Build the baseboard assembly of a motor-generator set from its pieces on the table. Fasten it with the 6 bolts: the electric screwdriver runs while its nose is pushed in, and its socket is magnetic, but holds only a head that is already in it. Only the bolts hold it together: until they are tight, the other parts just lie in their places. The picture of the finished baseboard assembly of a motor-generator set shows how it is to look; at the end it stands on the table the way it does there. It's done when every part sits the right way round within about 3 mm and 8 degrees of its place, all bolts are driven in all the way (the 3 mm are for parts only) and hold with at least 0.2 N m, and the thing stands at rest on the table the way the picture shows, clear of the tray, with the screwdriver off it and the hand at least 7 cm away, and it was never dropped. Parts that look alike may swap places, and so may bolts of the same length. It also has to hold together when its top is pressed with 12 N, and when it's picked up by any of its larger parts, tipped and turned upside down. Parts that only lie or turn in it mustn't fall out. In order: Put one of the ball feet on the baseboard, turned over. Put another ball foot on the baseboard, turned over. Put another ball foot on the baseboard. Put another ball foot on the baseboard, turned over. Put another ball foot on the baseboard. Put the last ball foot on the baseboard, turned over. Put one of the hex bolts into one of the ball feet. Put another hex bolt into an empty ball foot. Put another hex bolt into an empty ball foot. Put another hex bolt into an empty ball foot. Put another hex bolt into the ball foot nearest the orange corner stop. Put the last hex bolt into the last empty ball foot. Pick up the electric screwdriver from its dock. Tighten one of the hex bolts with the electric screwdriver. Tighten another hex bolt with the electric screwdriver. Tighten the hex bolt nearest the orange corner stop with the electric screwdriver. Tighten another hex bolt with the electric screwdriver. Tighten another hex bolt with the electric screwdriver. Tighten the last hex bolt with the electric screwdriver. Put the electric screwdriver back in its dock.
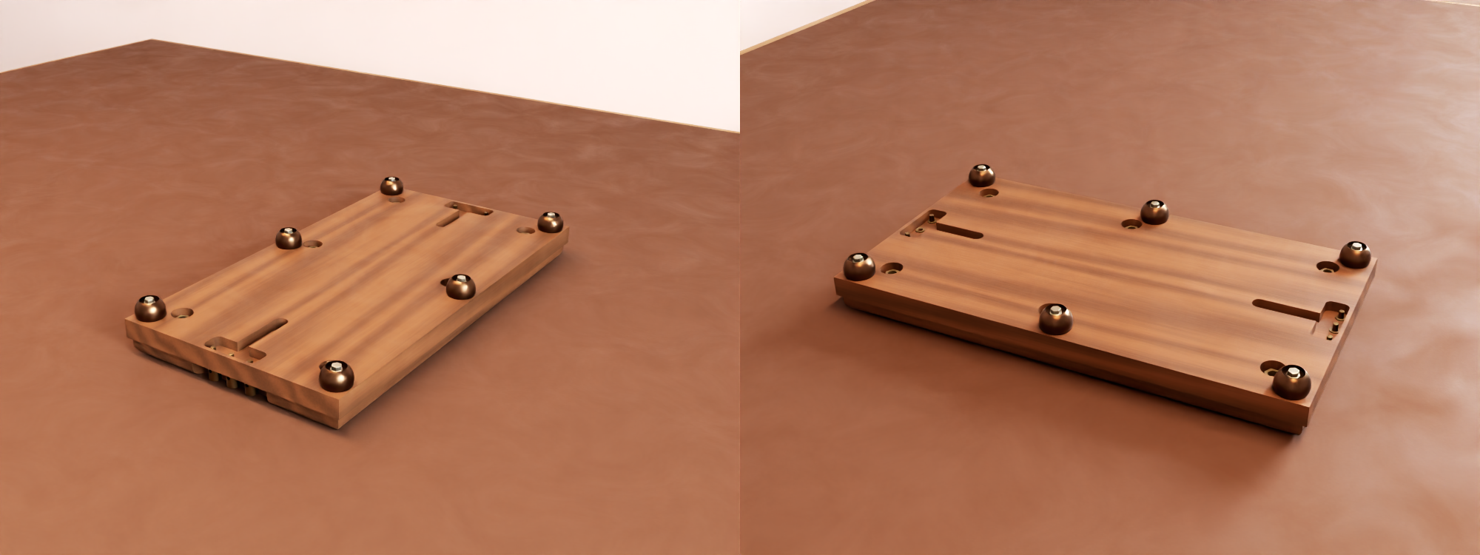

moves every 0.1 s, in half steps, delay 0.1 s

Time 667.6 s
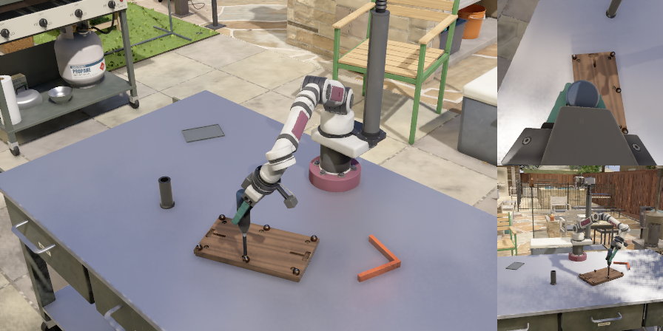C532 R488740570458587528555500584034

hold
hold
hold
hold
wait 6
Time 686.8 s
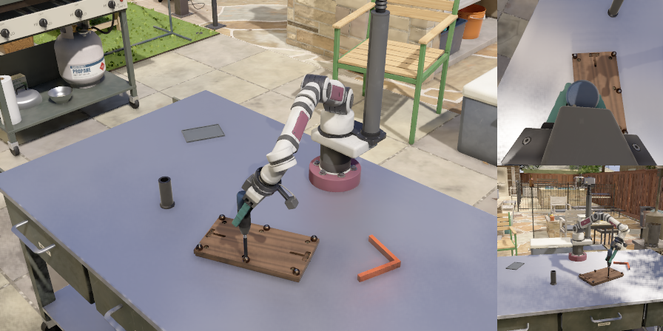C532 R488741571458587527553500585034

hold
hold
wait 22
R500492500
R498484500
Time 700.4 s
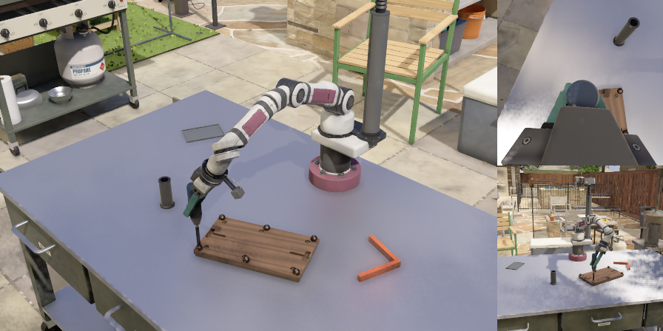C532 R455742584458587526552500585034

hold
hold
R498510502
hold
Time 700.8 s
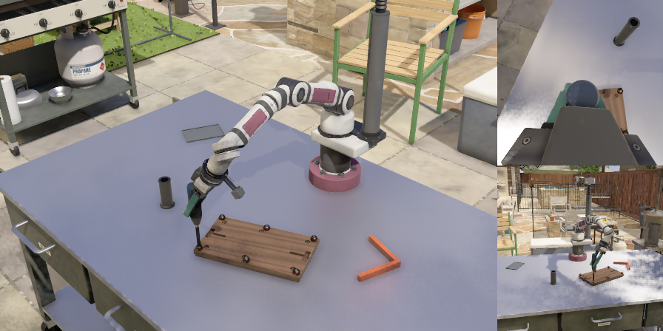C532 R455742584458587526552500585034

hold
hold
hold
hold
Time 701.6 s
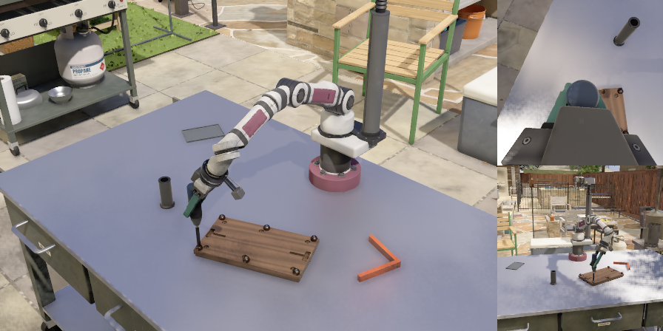C532 R455743584458587526552500585034

hold
hold
hold
hold
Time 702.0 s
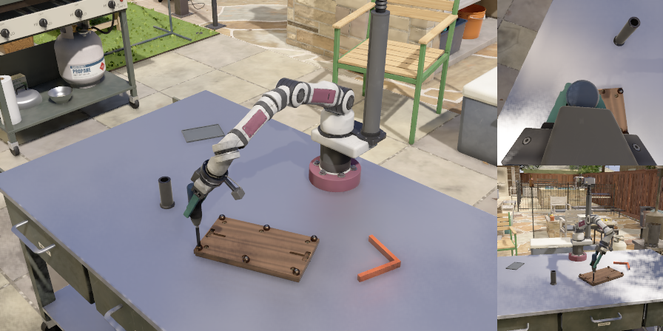C532 R455743584458587526552500585034

hold
R498510502
hold
hold
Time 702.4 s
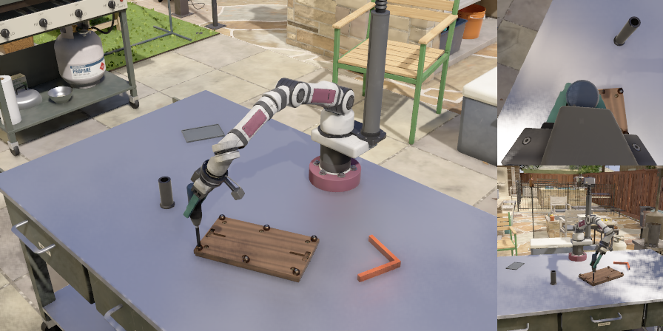C532 R455743584458587526552500585034

hold
hold
hold
R500508502
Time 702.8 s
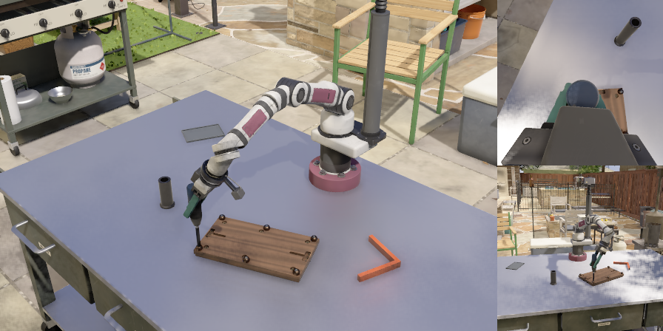C532 R455743584458587526552500586034

hold
hold
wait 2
R498504500
R498500500
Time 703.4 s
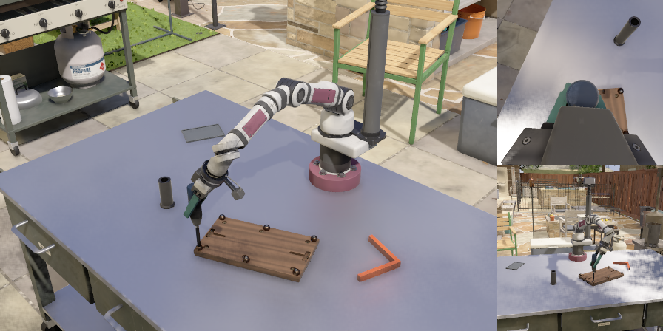C532 R455743584458587526552500585034

R498498500
R498496500
hold
R498498498
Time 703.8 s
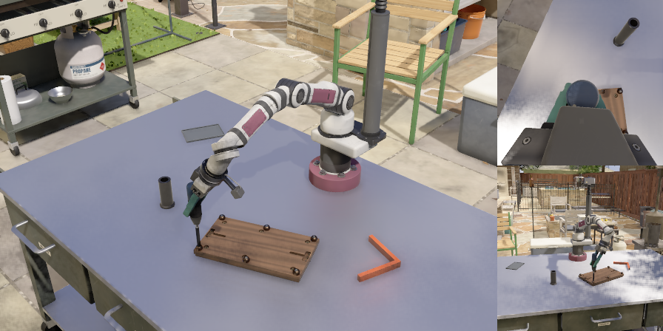C532 R455742584458587526552500585034

hold
R500496498
R502496500
R500494502
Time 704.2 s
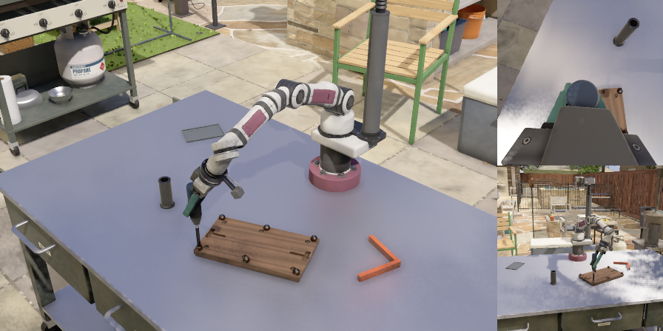C532 R455742584458587526552500585034

hold
R498492502
R500492500
R502492500
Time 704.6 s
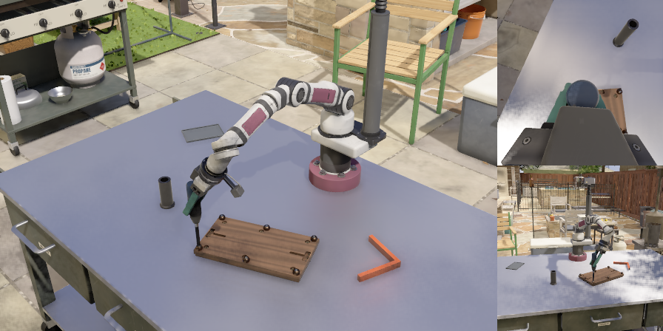C532 R455741584458587526552500585034

hold
R500496500
hold
hold
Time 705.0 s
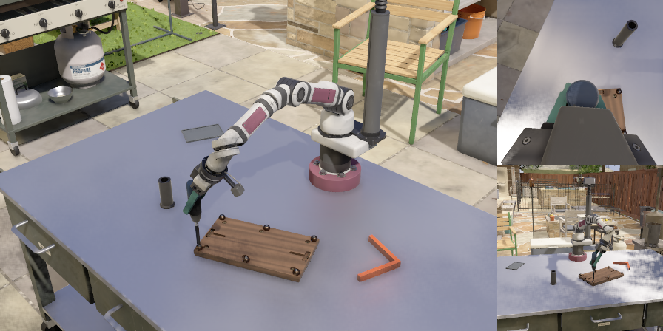C532 R455740584458587526552500585034

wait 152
R500496500
R500490500
R499482506
R494476517502502500500
R485472532502508498500
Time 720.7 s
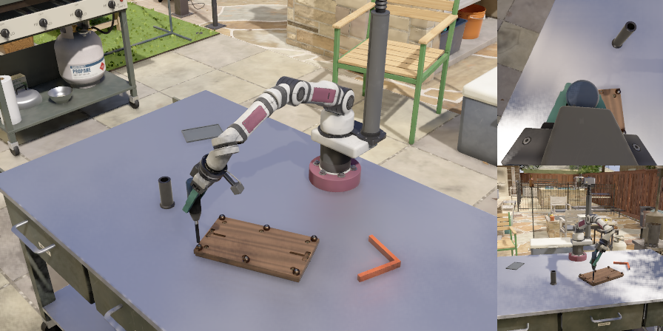C532 R454738585458587526552500585034

R475468553502512498500
R469468571504514498500
R466472582504518498500
R464476588504520498500
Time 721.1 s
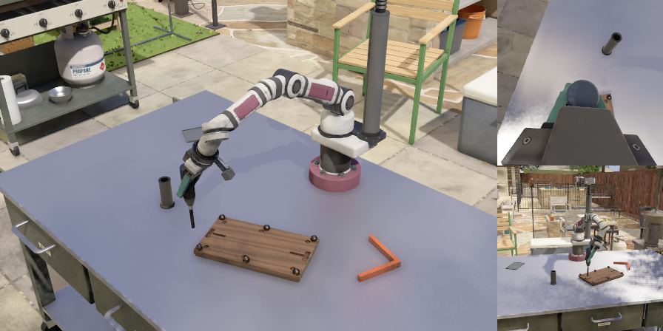C532 R449732598462587531560497580034

R461480592504522500500
R459480592502522500500
R459480592502522500500
R459478590500522502500
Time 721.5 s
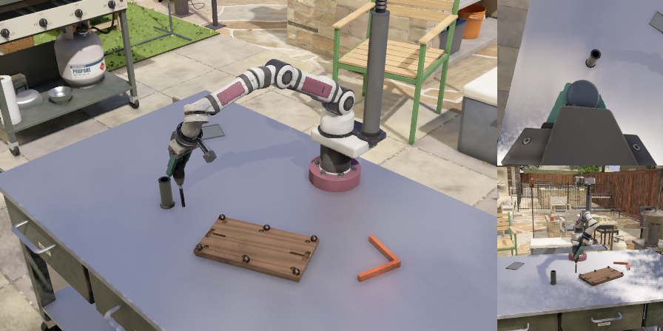C532 R440727618469587538572496570034

R458478586500522502500
R460478584500522504500
R462484584498520504500
R467490578498518504500
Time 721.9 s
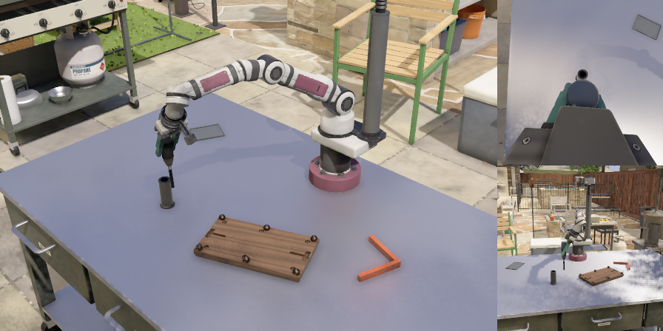C532 R432723637474587542582498557034

R474496561500514504500
R482502540500510504500
R490506521
R497506508500502502500
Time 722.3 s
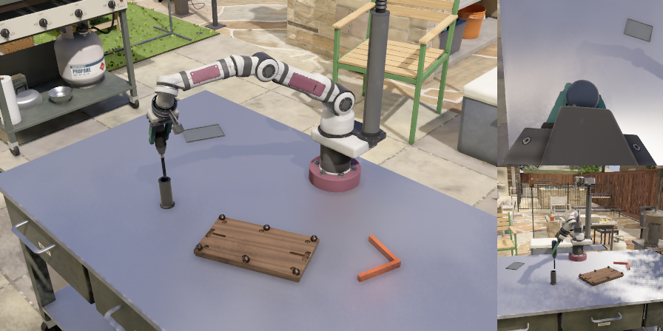C532 R427723648476587543587500549034

hold
hold
hold
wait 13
R500506500
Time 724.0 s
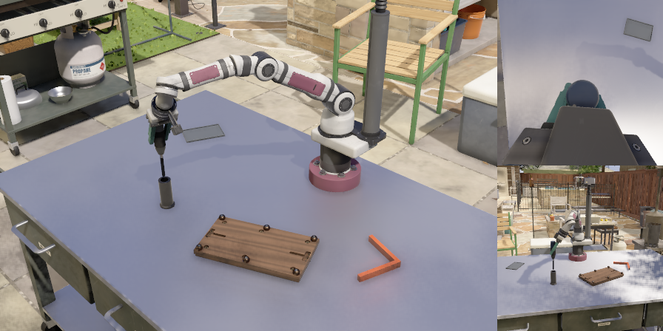C532 R426724649475587543588501548034

R498520500
R498538500
R502556502
R504564502
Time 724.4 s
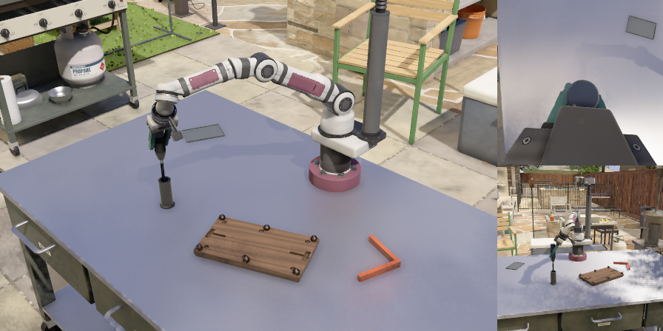C532 R426732649475586544588501548034

R502566502
R500562500
R500550500
R500536500
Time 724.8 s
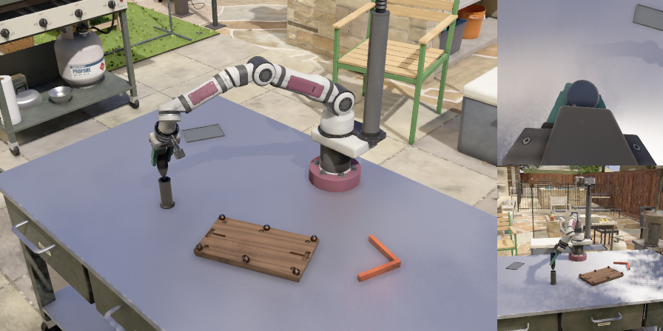C532 R426746650475586544588500548034

R500514500
hold
hold
hold
hold
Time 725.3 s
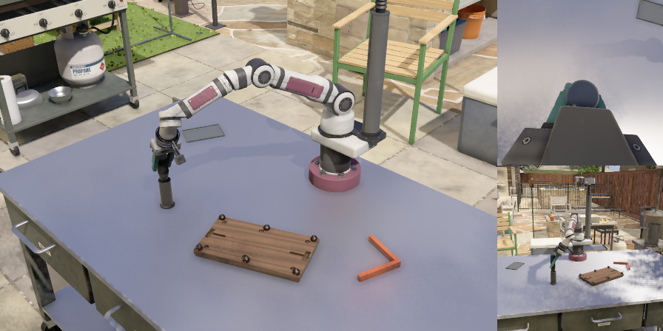C532 R426748650475587544587501548034

hold
R500502500
R500506500
R500506500
R500506502
R498506502
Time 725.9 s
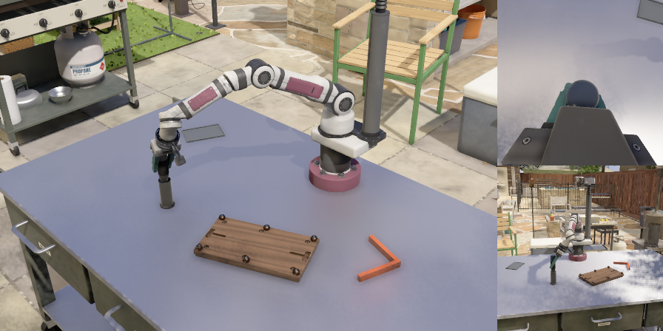C532 R426749649475587543588501548034

R498506502
R498496502
hold
hold
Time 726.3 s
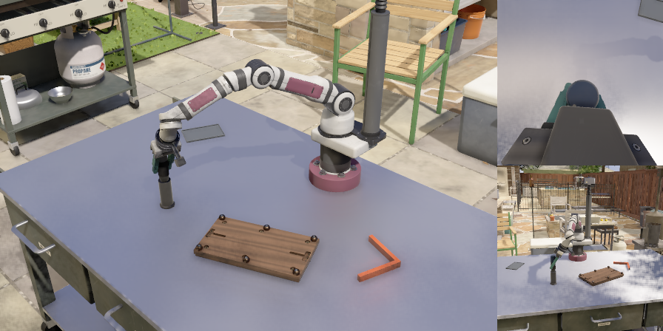C532 R426749649476587543588501548034

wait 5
R498500502
R498502502
R498504502
R498508502
R500508502
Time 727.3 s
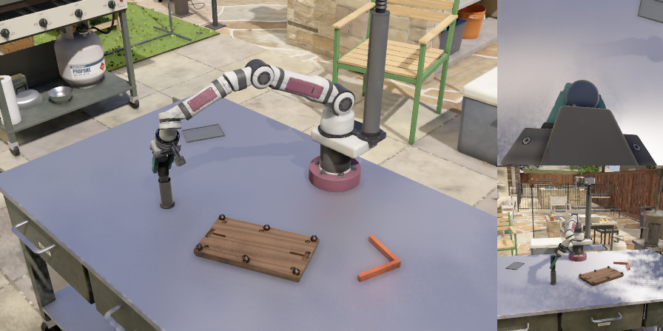C532 R426750649476587543588500548034

R498496500500500500500
hold
R498496502
hold
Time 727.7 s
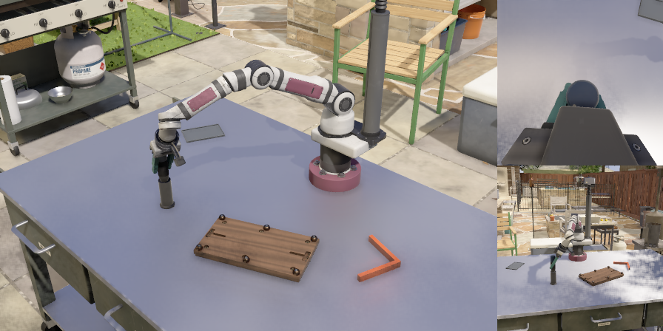C532 R426749649476587543588500548034

hold
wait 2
R498500502502500502526
hold
hold
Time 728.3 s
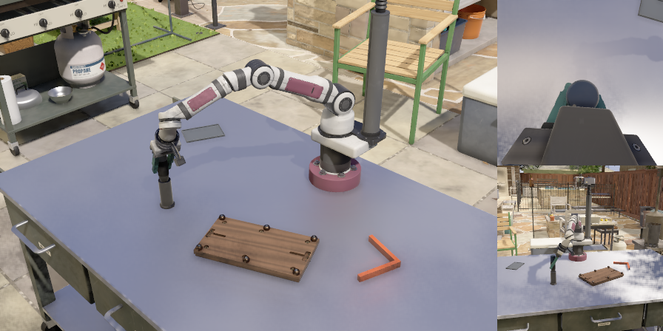C532 R426749649476587543588500548034

hold
hold
hold
hold
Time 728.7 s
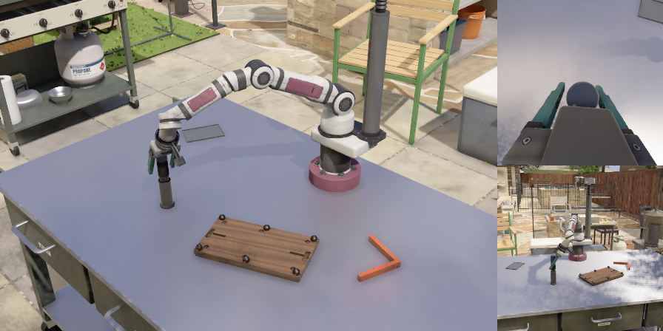C532 R426749650475587543588501548060

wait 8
R504498496
R507494489
R512492479
R519492466
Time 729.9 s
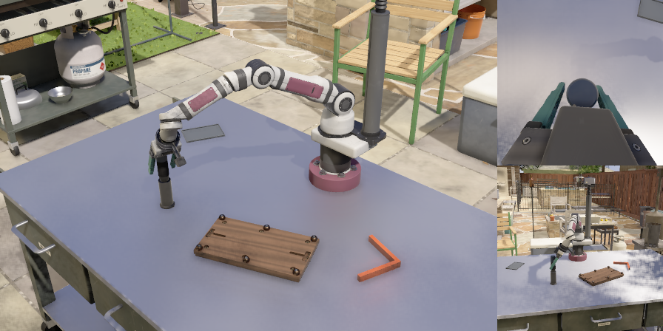C532 R427749648475587543587501548060

R524490461
R524488461
R521488466
R514490475
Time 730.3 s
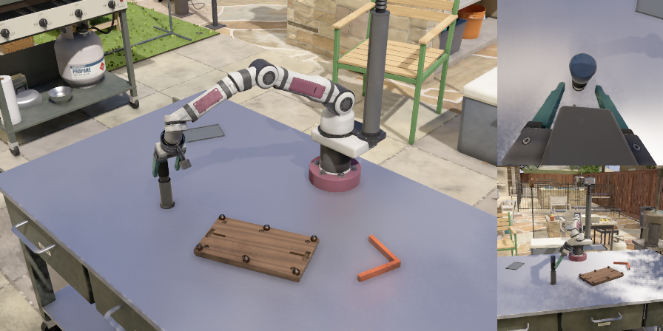C532 R432746640475587543587501548060

R507494487
hold
hold
R500500500
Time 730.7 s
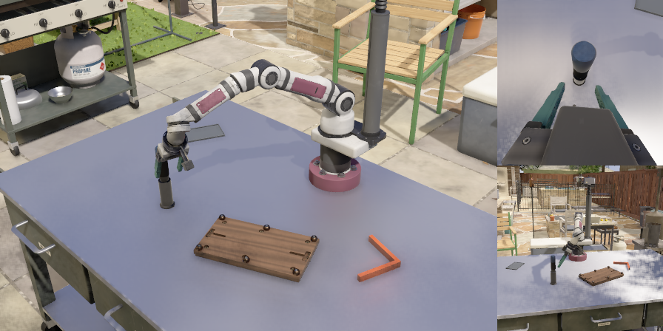C532 R433745637475587543588501548060

hold
hold
hold
hold
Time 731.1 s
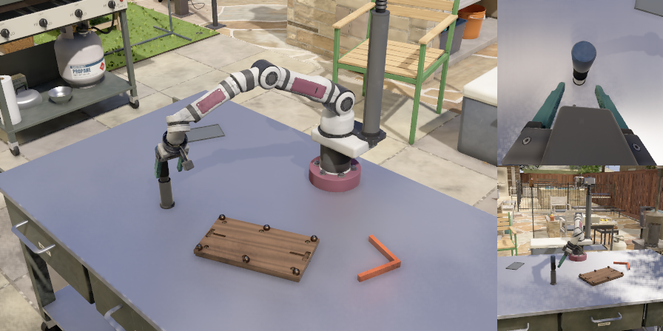C532 R433745637475587543588501548060

hold
hold
hold
hold
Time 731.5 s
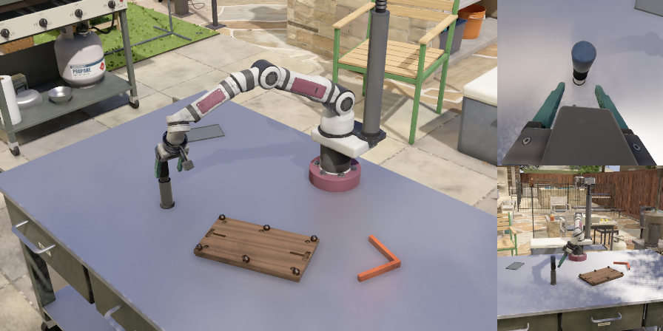C532 R433745637475587543588501548060

done
